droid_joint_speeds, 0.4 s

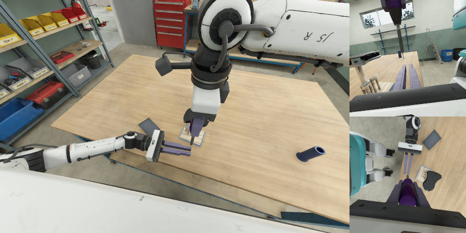R joints 103 17 -85 109 -76 95 3, 349 -17 285, 0 -1 -100, 100 0 0, 37. L joints 27 45 -70 94 -23 43 -122, 341 -10 98, 0 -100 -5, -100 0 0, 11. Torso joints 385. Base. Head 10 52. Camera 144 13 586, 61 11 -79, 17 -98 0

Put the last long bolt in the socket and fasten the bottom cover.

[0.09, -0.21, 0.05, -0.75, 0.02, 0.20, -0.50, 0.79, 0.00, 0.00, 0.00, 0.00, 0.00, 0.00, 0.00, 0.91, 0.000, 0.000, 0.000, 0.000, 0.00, 0.00]
